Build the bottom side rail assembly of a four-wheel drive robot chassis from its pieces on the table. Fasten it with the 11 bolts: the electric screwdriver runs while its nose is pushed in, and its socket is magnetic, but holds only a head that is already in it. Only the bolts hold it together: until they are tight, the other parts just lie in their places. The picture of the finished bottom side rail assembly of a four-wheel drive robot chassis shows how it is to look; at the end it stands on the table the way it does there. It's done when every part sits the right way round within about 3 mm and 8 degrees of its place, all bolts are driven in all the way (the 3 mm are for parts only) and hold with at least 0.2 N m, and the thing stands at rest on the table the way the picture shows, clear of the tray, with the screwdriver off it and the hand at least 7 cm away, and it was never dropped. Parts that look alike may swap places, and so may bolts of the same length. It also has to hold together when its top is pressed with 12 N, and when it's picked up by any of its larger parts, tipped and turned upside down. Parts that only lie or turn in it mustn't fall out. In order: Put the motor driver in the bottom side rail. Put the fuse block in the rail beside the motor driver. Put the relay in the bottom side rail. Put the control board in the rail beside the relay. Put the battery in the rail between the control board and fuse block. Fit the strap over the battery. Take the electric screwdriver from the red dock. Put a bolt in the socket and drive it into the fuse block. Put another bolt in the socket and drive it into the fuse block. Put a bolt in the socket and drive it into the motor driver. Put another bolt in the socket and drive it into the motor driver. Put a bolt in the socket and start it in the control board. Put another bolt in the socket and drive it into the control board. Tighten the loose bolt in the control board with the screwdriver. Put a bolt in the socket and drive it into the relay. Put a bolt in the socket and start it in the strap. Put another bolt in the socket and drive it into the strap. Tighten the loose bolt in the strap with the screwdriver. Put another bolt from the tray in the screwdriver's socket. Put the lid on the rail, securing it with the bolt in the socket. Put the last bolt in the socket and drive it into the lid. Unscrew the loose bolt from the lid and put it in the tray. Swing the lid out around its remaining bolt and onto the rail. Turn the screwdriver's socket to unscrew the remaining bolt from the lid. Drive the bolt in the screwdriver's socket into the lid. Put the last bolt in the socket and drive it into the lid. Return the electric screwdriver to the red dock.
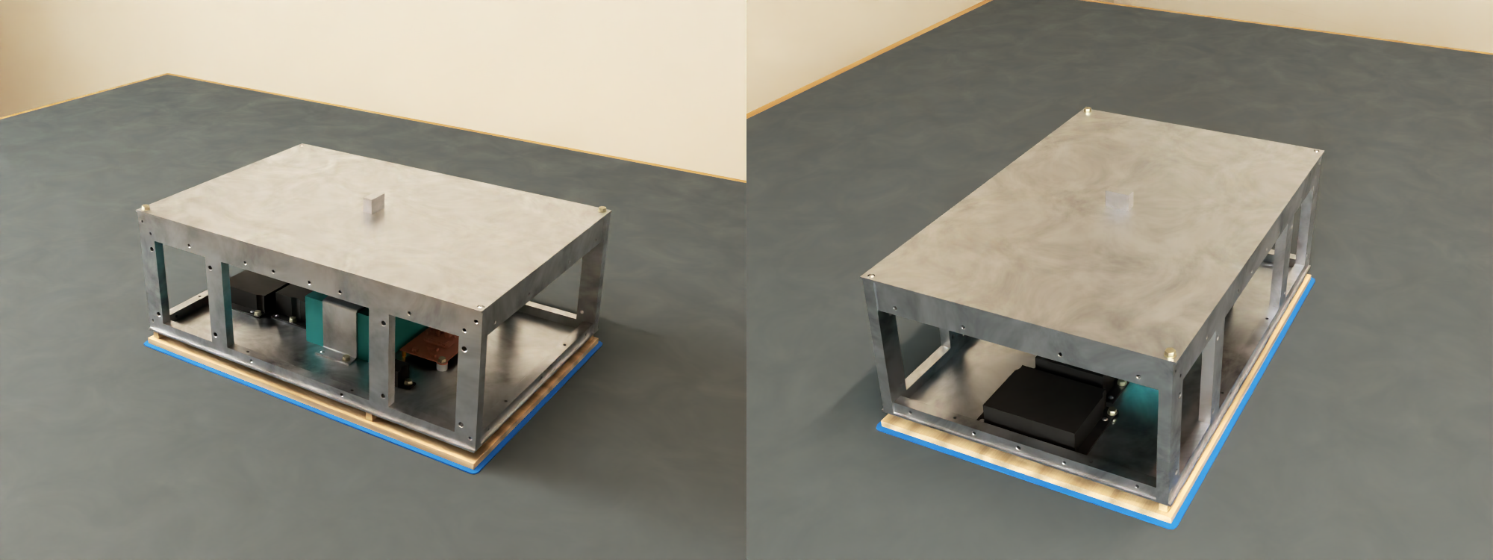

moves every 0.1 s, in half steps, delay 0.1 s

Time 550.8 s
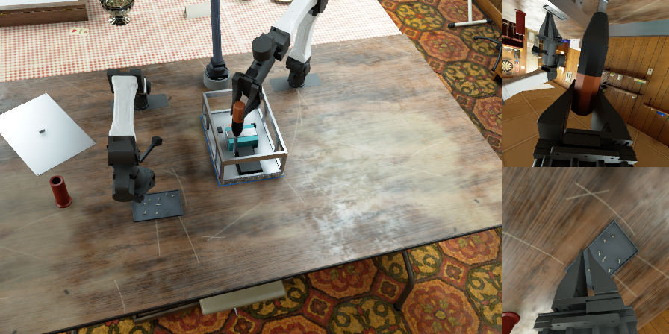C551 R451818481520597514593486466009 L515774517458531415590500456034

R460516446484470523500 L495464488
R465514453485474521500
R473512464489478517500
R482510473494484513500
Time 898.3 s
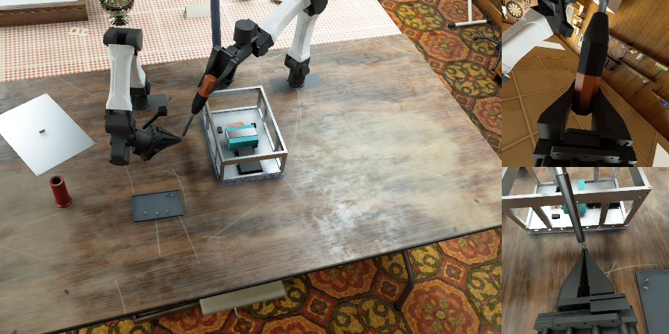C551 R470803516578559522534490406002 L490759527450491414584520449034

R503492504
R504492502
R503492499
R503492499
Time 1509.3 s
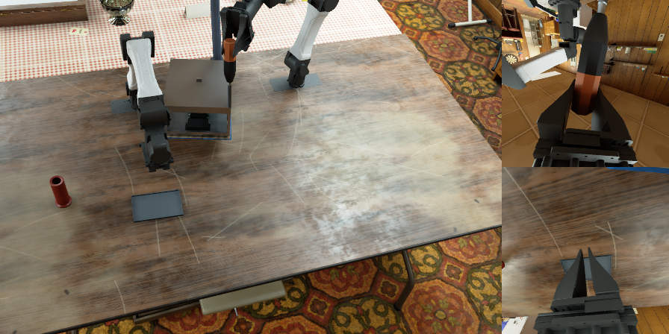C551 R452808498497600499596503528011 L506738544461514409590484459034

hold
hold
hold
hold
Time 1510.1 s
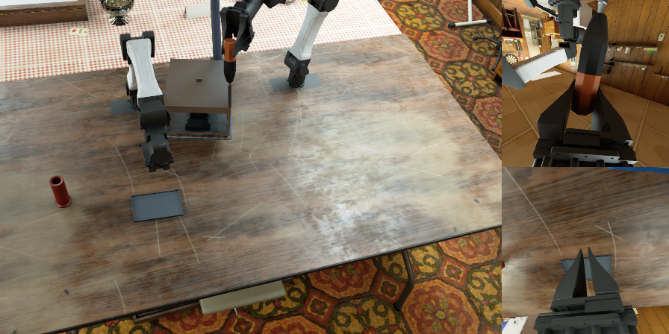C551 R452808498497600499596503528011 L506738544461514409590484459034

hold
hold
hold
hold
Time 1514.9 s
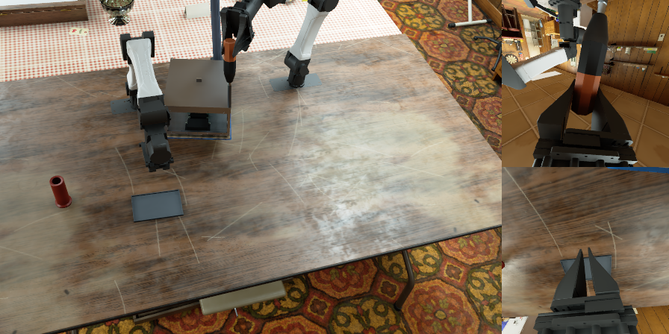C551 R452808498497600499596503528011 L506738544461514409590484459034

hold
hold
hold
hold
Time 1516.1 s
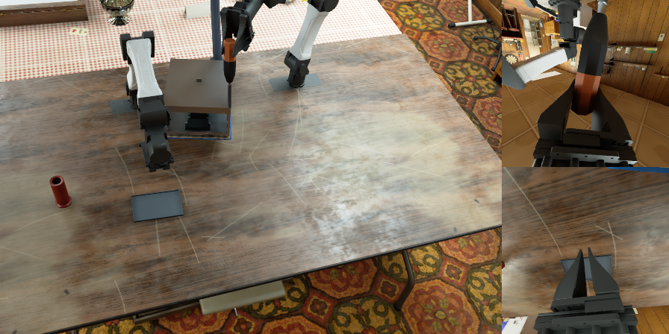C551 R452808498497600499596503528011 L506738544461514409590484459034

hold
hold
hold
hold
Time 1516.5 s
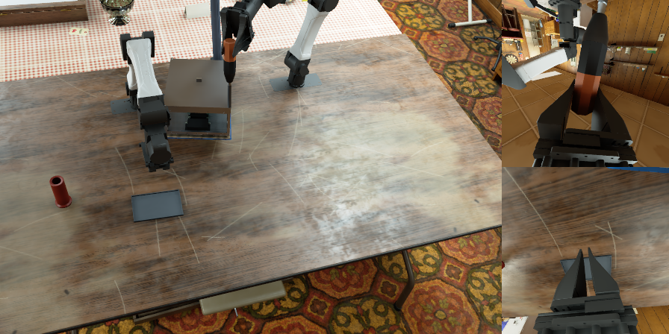C551 R452808498497600499596503528011 L506738544461514409590484459034

hold
hold
hold
hold
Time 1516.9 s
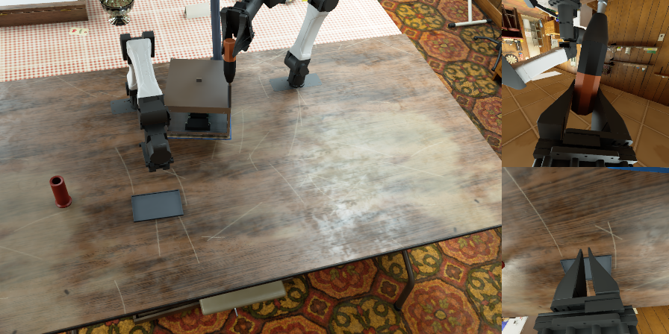C551 R452808498497600499596503528011 L506738544461514409590484459034

hold
hold
hold
hold
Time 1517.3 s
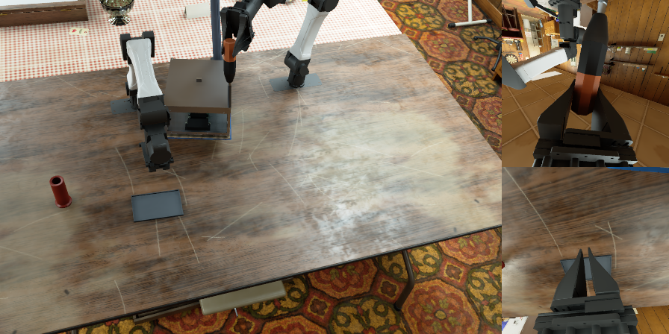C551 R452808498497600499596503528011 L506738544461514409590484459034

hold
hold
hold
hold
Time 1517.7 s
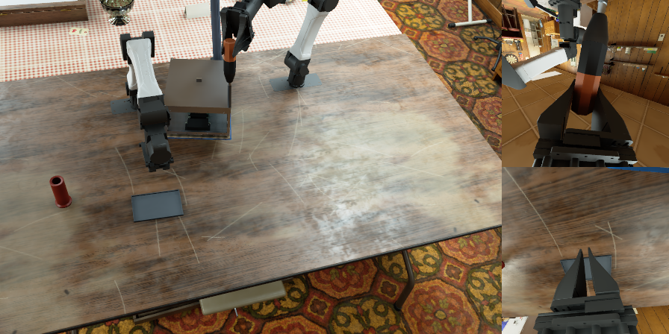C551 R452808498497600499596503528011 L506738544461514409590484459034

hold
hold
hold
hold
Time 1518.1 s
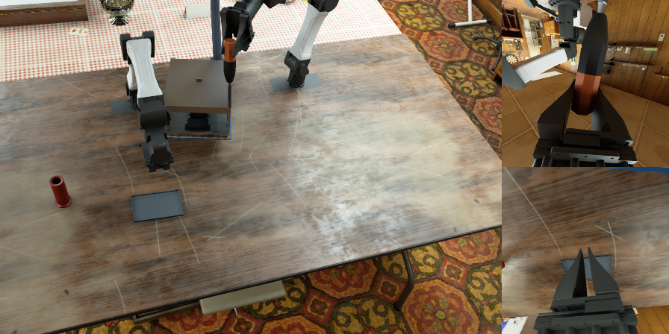C551 R452808498497600499596503528011 L506738544461514409590484459034

hold
hold
hold
hold
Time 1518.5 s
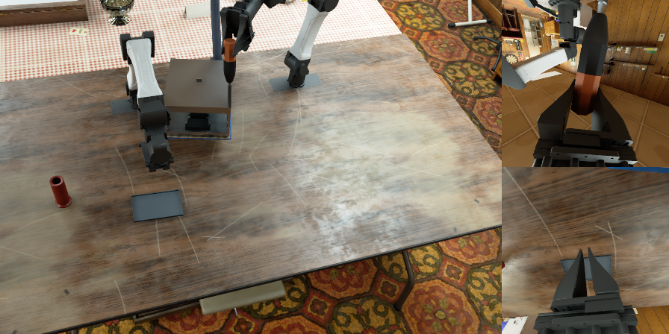C551 R452808498497600499596503528011 L506738544461514409590484459034

hold
hold
hold
hold
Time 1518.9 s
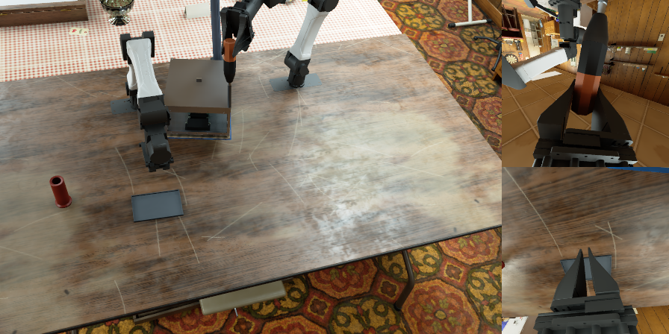C551 R452808498497600499596503528011 L506738544461514409590484459034

hold
hold
hold
hold
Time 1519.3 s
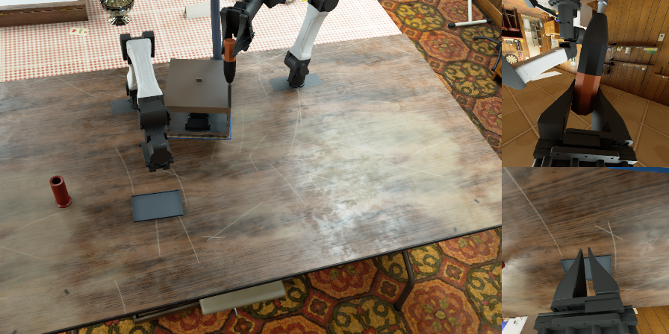C551 R452808498497600499596503528011 L506738544461514409590484459034

hold
hold
hold
hold
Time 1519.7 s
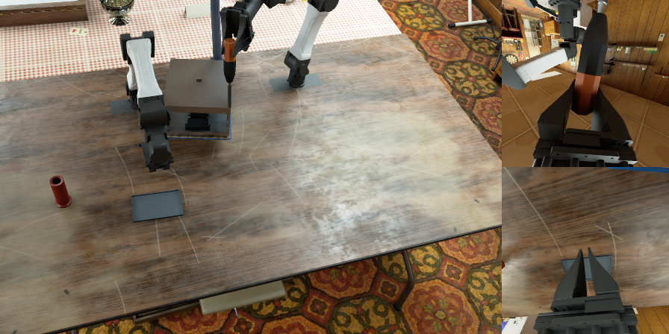C551 R452808498497600499596503528011 L506738544461514409590484459034

hold
hold
hold
hold
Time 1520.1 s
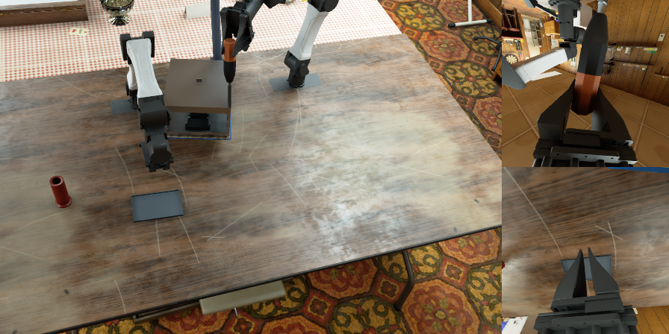C551 R452808498497600499596503528011 L506738544461514409590484459034

hold
hold
hold
hold
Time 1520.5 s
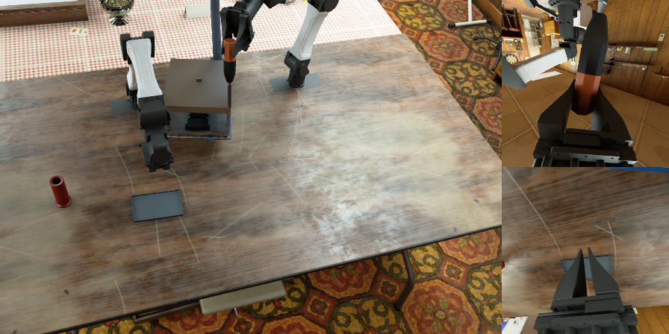C551 R452808498497600499596503528011 L506738544461514409590484459034

hold
hold
hold
hold
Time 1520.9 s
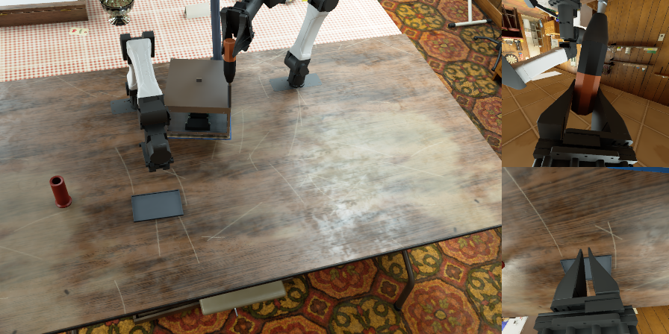C551 R452808498497600499596503528011 L506738544461514409590484459034

hold
hold
hold
hold
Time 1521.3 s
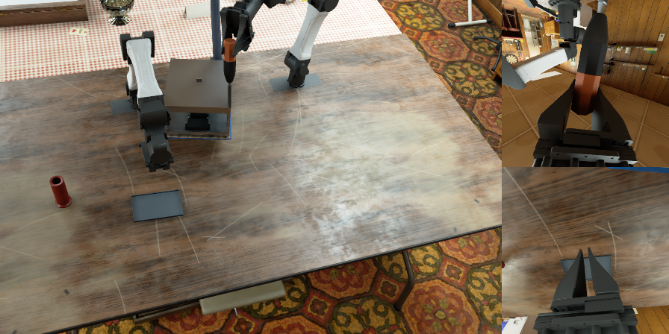C551 R452808498497600499596503528011 L506738544461514409590484459034

hold
hold
hold
hold
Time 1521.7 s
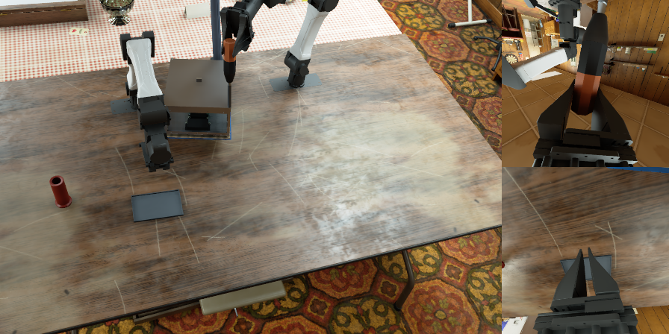C551 R452808498497600499596503528011 L506738544461514409590484459034

hold
hold
hold
hold
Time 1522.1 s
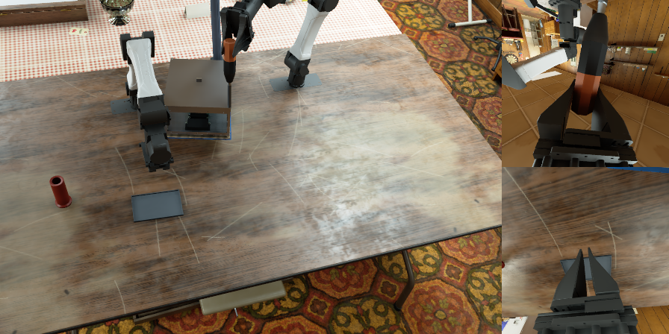C551 R452808498497600499596503528011 L506738544461514409590484459034

hold
hold
hold
hold
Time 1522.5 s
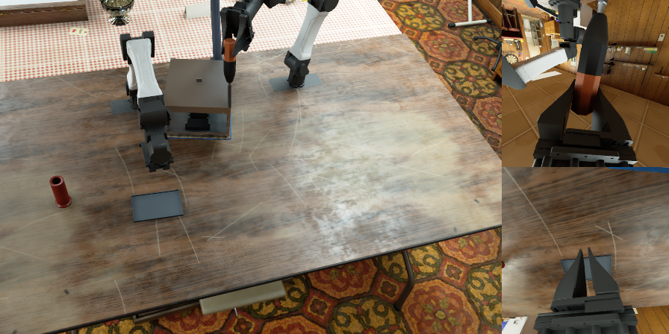C551 R452808498497600499596503528011 L506738544461514409590484459034

hold
hold
hold
hold
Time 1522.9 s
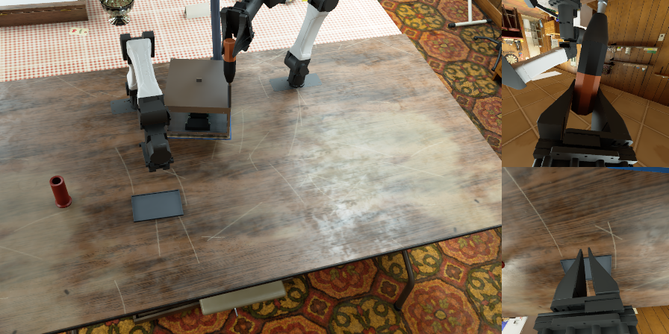C551 R452808498497600499596503528011 L506738544461514409590484459034

hold
hold
hold
hold
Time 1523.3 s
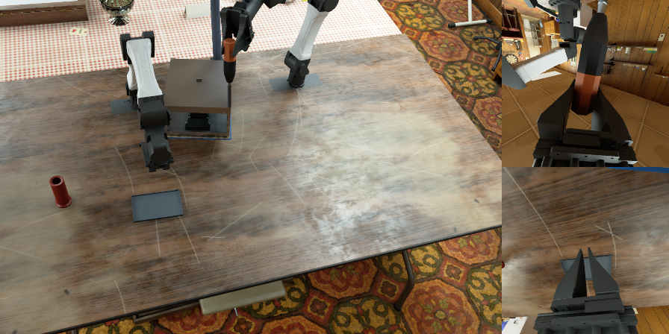C551 R452808498497600499596503528011 L506738544461514409590484459034

hold
hold
hold
hold
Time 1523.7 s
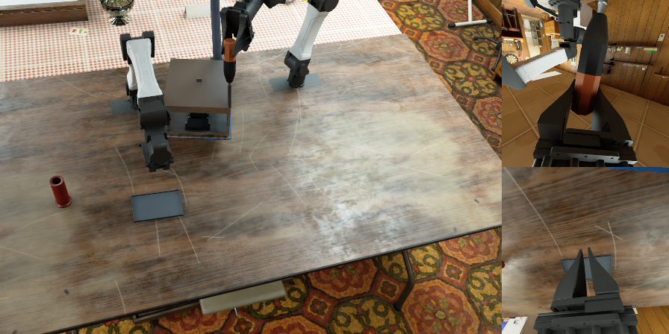C551 R452808498497600499596503528011 L506738544461514409590484459034

hold
hold
hold
hold
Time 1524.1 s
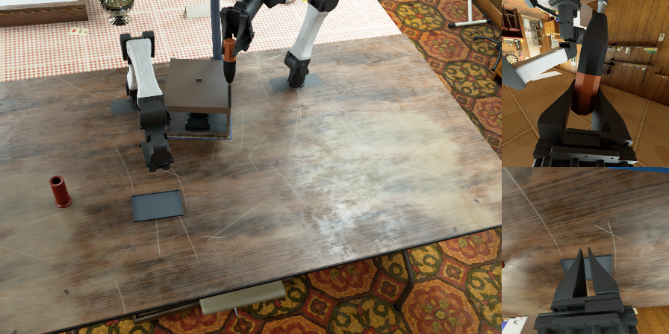C551 R452808498497600499596503528011 L506738544461514409590484459034

hold
hold
hold
hold
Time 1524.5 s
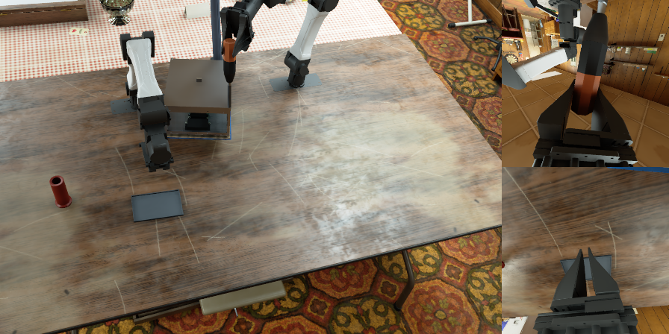C551 R452808498497600499596503528011 L506738544461514409590484459034

hold
hold
hold
hold
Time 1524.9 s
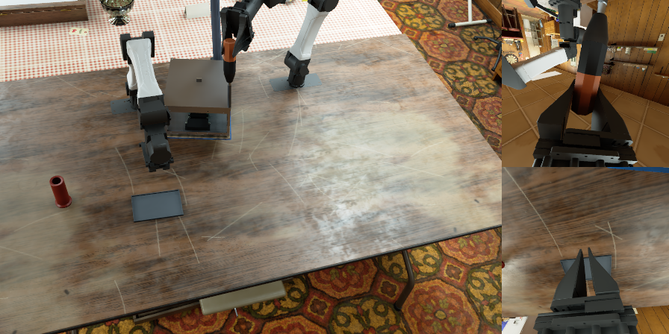C551 R452808498497600499596503528011 L506738544461514409590484459034

hold
hold
hold
hold
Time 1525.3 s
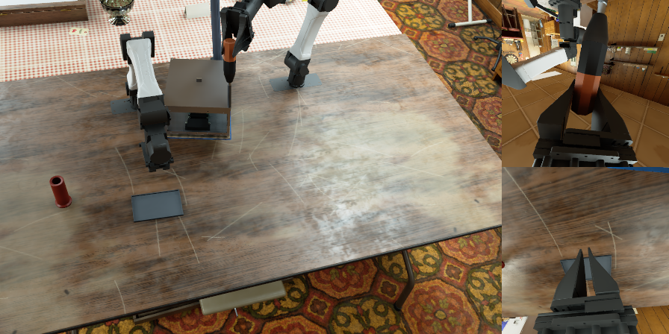C551 R452808498497600499596503528011 L506738544461514409590484459034

hold
hold
hold
hold
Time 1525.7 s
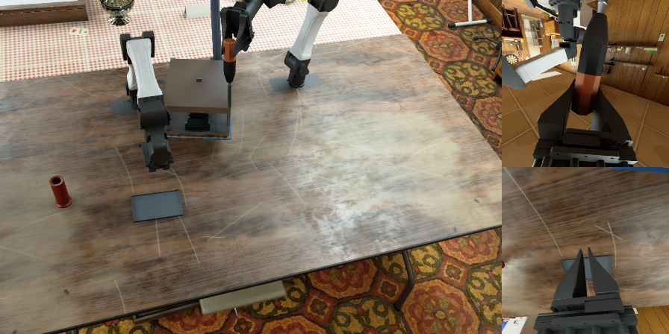C551 R452808498497600499596503528011 L506738544461514409590484459034

hold
hold
hold
hold
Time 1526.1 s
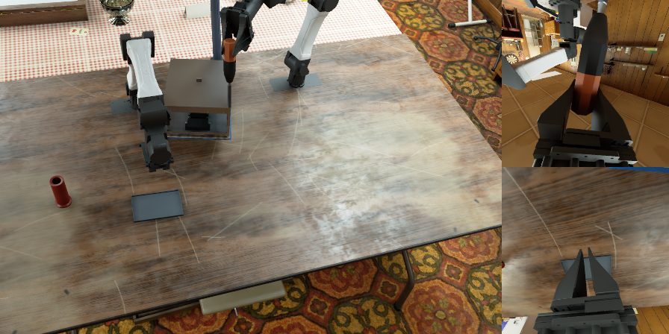C551 R452808498497600499596503528011 L506738544461514409590484459034

hold
hold
hold
hold
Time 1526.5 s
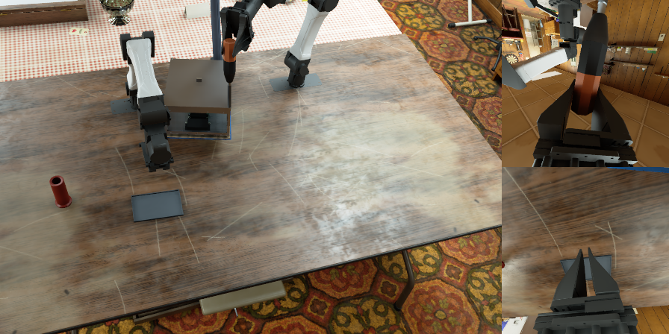C551 R452808498497600499596503528011 L506738544461514409590484459034

hold
hold
hold
hold
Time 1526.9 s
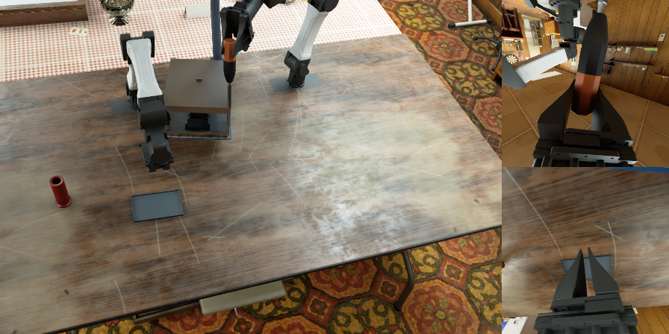C551 R452808498497600499596503528011 L506738544461514409590484459034

hold
L469502518
L470504516
L470506512500524491500
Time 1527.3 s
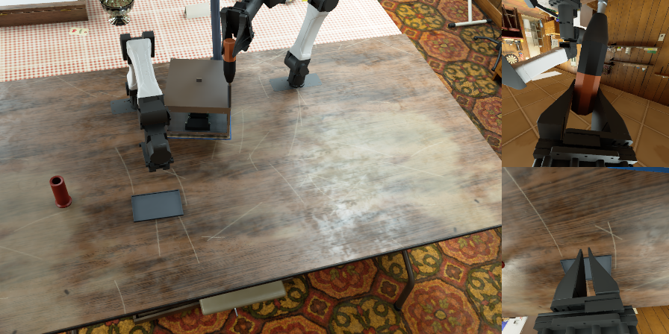C551 R452808498497600499596503528011 L506738544461514409590484459034

L469508509
L470510507502524492500
L470510505
L469512504501524494500
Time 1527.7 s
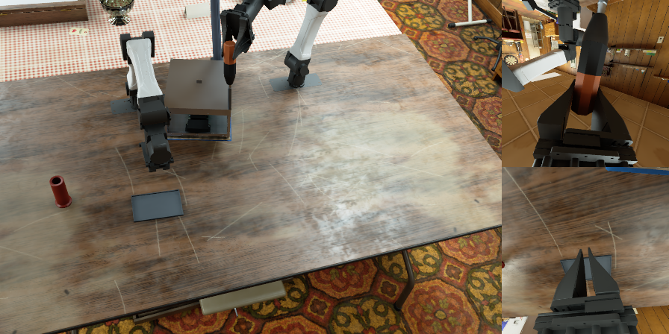C551 R452808498497600499596503528011 L506740542461516409590485459034

L469510504501524494500
L468508506501526494500
L469506509501526494500
L468504511
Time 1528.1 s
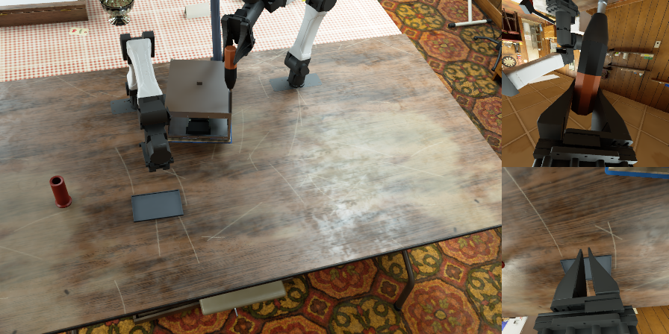C551 R452808498497600499596503528011 L507742540461518410590487459034

L468502511499526493500
L467502512
L467502512498526495500
hold
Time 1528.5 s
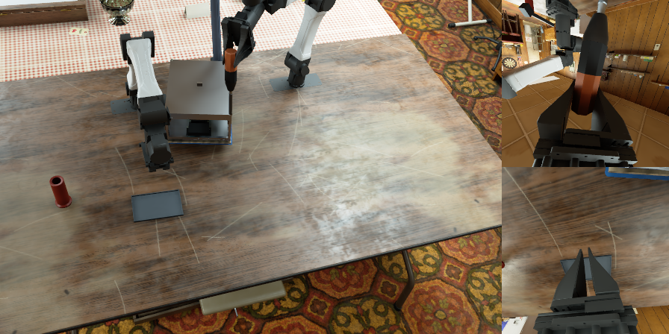C551 R452808498497600499596503528011 L507743539461520410590487458034

hold
hold
hold
hold
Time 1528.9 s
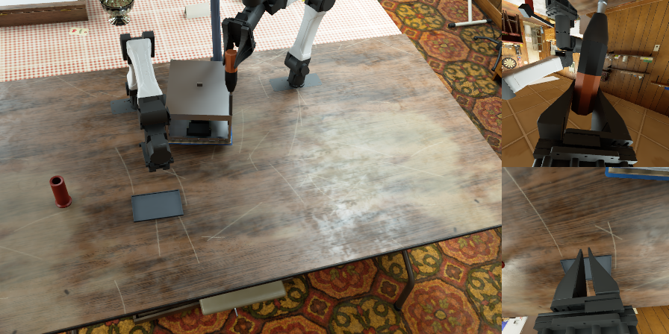C551 R452808498497600499596503528011 L508743538461520410590488458034

hold
hold
hold
hold
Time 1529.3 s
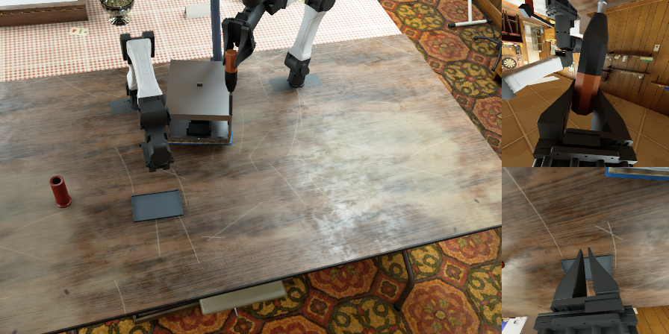C551 R452808498497600499596503528011 L508743538461520410590488458034

hold
L464496518
hold
hold
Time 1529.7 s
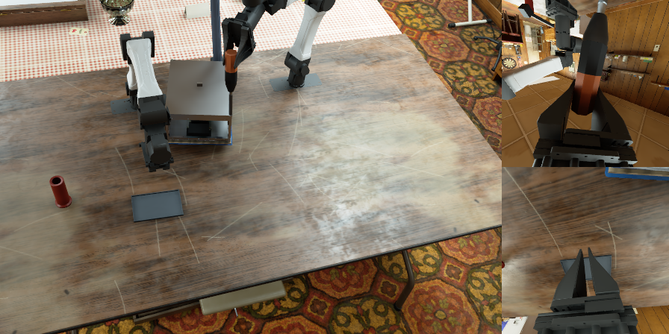C551 R452808498497600499596503528011 L508744538461520410590488458034

hold
hold
hold
hold
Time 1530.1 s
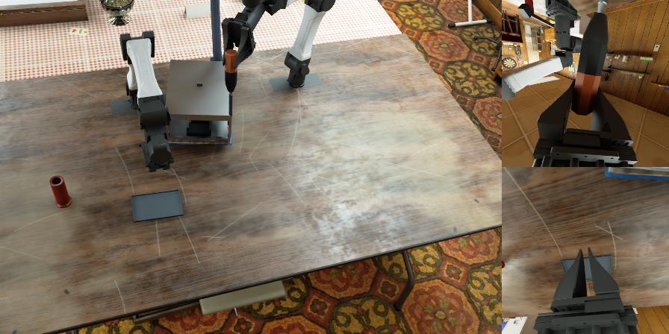C551 R452808498497600499596503528011 L508744538461520410590488458034

hold
hold
hold
hold
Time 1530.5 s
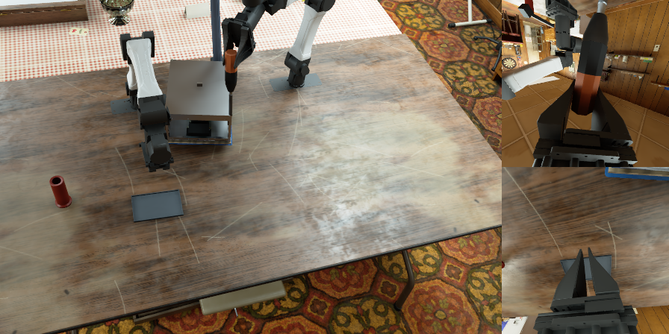C551 R452808498497600499596503528011 L508744538461520410590488458034

hold
hold
hold
hold
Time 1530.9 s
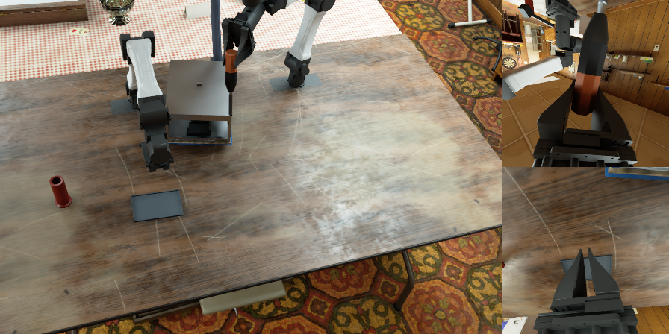C551 R452808498497600499596503528011 L507744538461520410590488458034

hold
hold
hold
hold
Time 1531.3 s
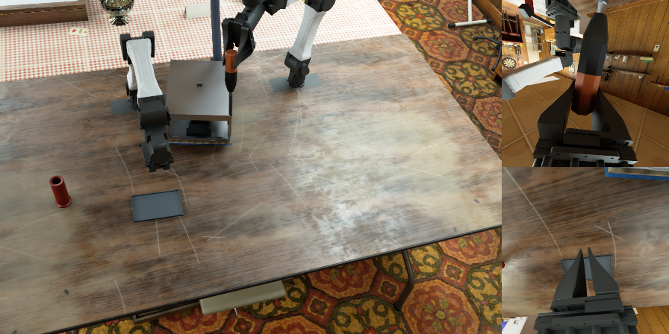C551 R452808498497600499596503528011 L507744538461520410590488458034

hold
hold
hold
hold
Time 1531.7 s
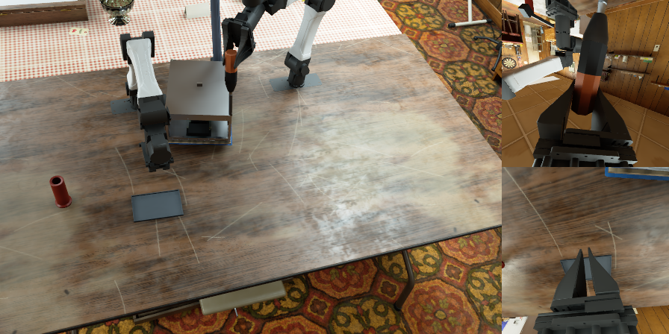C551 R452808498497600499596503528011 L507744538461520410590488458034

hold
hold
hold
hold
